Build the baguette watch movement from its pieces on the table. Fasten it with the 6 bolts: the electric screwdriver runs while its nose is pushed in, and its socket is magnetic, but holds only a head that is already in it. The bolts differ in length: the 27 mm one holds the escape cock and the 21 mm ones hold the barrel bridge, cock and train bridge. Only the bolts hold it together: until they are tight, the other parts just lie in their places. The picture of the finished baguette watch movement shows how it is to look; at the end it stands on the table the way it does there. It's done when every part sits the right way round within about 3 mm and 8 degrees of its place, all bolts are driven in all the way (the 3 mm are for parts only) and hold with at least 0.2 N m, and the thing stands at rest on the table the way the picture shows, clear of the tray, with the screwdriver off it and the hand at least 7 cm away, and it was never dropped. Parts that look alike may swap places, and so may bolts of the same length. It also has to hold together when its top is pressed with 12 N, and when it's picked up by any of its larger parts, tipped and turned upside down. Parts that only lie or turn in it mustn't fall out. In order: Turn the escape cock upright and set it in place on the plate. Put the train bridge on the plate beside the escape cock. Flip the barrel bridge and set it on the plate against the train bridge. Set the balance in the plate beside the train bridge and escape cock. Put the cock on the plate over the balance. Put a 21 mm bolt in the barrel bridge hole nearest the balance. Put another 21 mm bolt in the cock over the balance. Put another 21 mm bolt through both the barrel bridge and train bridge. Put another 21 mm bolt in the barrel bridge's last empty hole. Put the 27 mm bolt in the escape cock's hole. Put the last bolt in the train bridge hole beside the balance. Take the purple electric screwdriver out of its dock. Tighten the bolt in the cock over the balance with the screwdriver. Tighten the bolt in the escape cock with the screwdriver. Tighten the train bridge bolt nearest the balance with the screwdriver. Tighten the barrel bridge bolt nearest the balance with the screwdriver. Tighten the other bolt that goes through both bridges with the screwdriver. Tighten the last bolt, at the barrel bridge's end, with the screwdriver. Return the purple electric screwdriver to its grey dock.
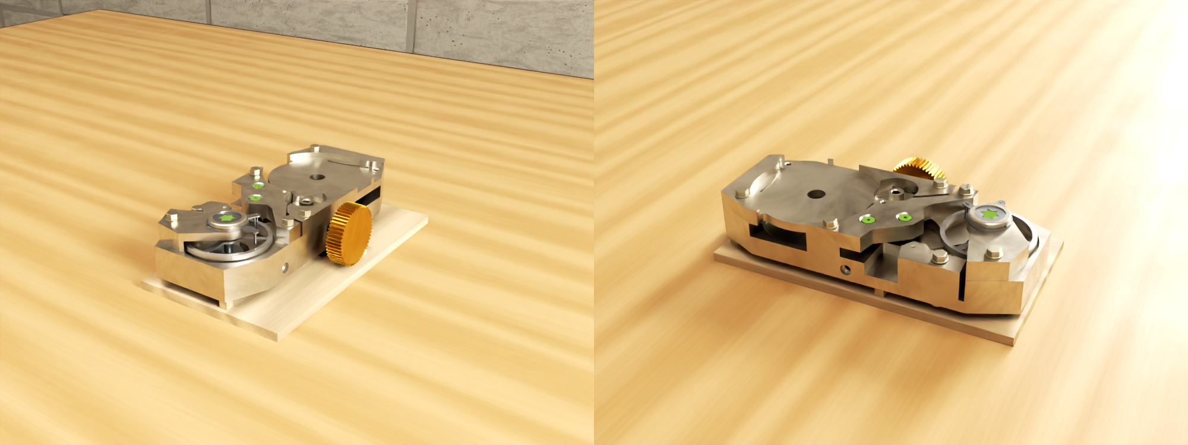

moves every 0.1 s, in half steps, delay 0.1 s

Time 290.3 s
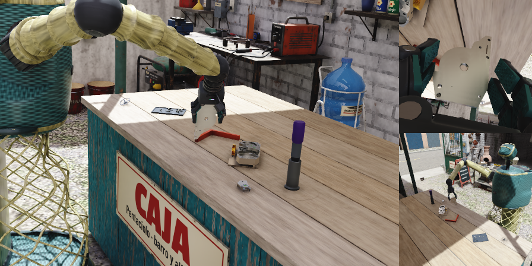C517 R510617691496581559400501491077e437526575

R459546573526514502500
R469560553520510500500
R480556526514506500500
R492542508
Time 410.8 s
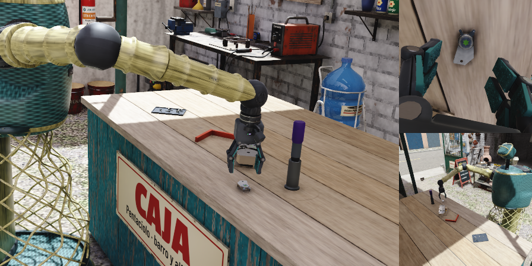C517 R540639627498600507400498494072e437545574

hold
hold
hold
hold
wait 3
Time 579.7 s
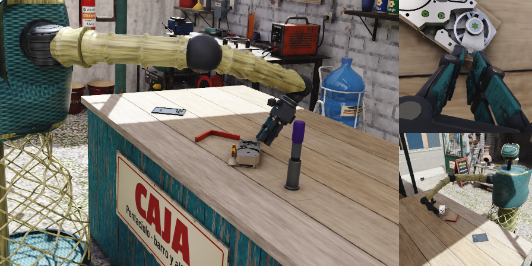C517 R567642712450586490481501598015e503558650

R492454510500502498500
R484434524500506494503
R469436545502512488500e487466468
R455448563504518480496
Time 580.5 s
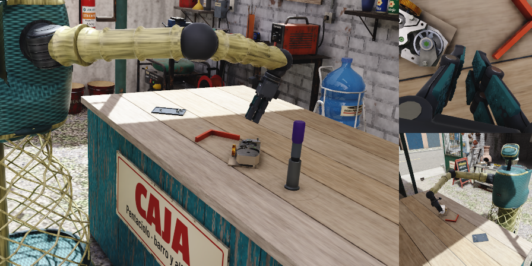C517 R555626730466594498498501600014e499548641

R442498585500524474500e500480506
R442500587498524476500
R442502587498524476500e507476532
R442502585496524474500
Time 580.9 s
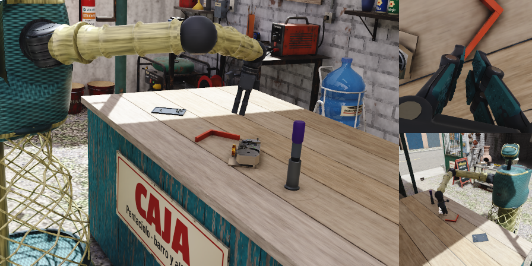C517 R543625748484599501516501599014e499542642

R442498583494524474500e511470554
R441498581494522476500
R442502583494522476500e513468580
R441500581492524476500
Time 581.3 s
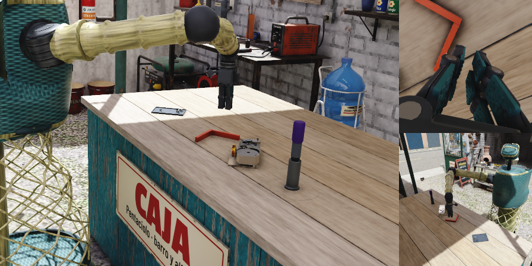C517 R531625766503600498533501594014e501536654

R441500581490524476500e510468606
R443500581488524478500
R444500583488524478500e500472628
R442498583488524478500
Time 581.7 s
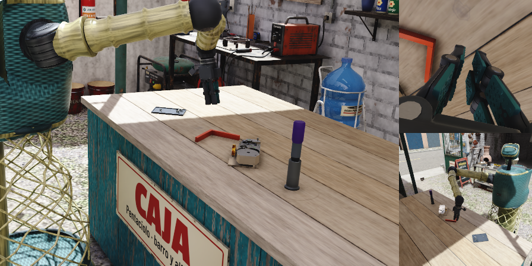C517 R518626783519597488549501587014e503528677

R440498583486522478500e485478640
R442496583484522478500
R442498583484524480500e471492647
R444498583484524480500
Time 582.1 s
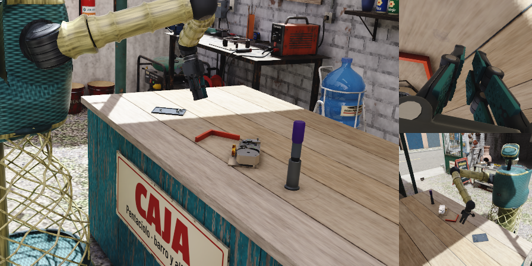C517 R506626801531591474564501577014e500523707

R443506581482522482500e457508645
R443510581482522482500e451520641
R443522579482522484500
R447534573482522486500e446544629
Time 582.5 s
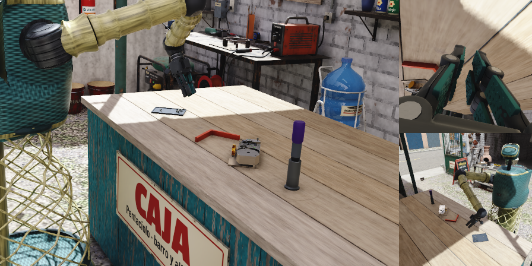C517 R493626818537582456576500565014e490525738

R457550559484516488500e444540613
R469568541490512492500e446532593
R482562522496506494500
R494546510
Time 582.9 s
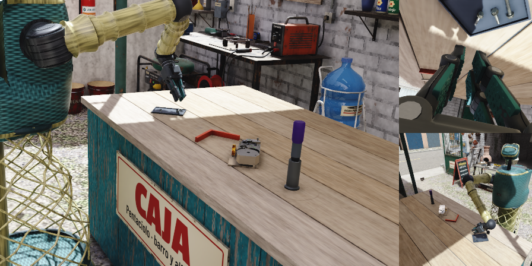C517 R484637831536573442584501554014e478533763

R500526502
hold
hold
hold
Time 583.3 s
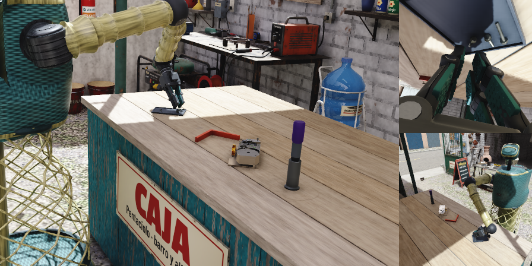C517 R483644833537572441585500553014e476536767

R500500498
hold
hold
hold
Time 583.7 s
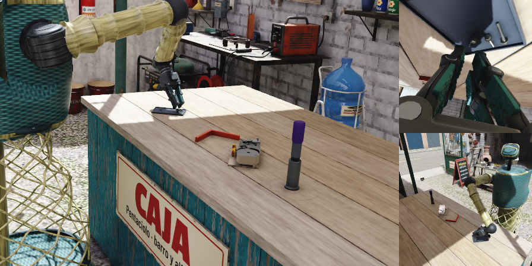C517 R483644832537572442585500553014e477536766

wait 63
R500504500
R500514502
R500520502e502520504
R500518502
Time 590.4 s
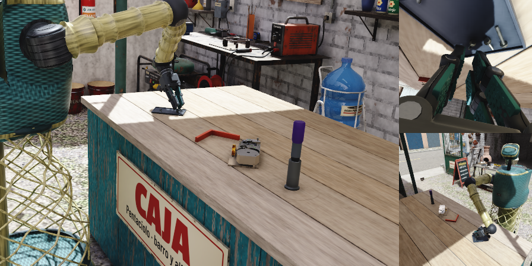C517 R483646833537572442585500553014e476537767

R502514500
R500506500500500500500
hold
hold
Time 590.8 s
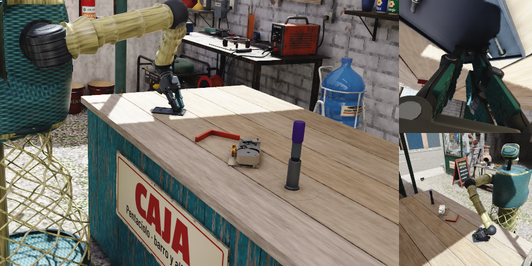C517 R483648833537572441585500553014e477540767

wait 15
R500500500500500500486
hold
hold
hold
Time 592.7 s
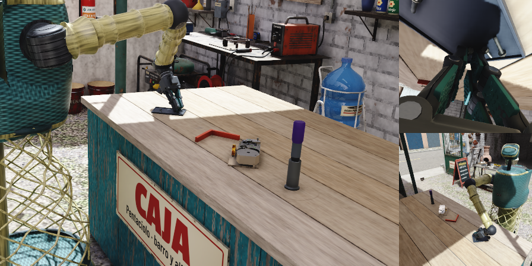C517 R483648833537572441585500553008e477540767

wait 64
R500490500
R500474498
R502454494e506470484
R506440490502498502500e504448478
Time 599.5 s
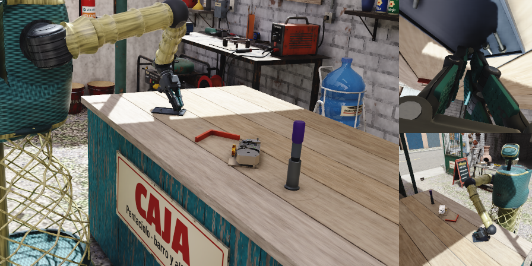C517 R483646833537572442585500553008e476537767

R517432472506492506500e501412460
R529430449512486510500
R541440429516482514500
R548458417518478516500e556442365
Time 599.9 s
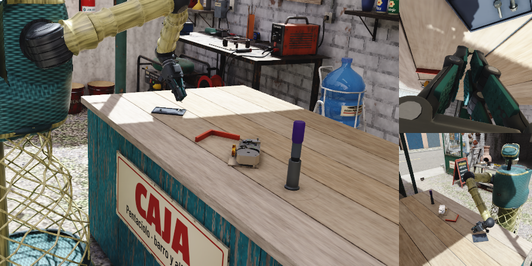C517 R487632827538576447581500558008e478522757

R550478411518476518500
R550490411518476520500e555480349
R550498411518476520500e553496345
R554502409518476520500
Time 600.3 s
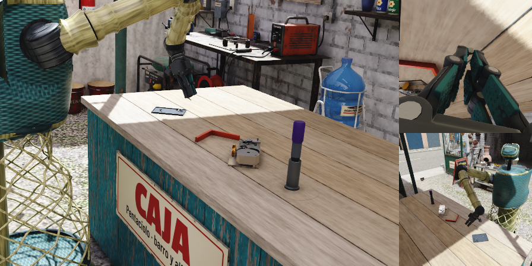C517 R497626809535587465570500572008e490512727

R554502407516476522500e535512341
R550502409514476522500
R550502409514476522500e519530346
R552500409512474524500
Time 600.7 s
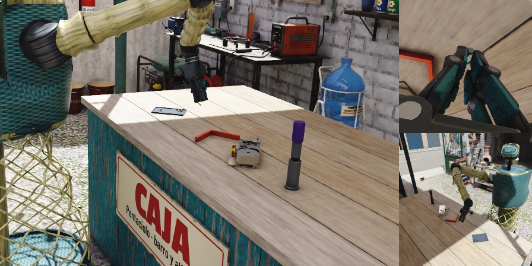C517 R509626789526595483555500583008e498514693

R552500409512474524500e503540356
R554500411510476524500
R552500411508476524500e492546380
R550500411508476526500
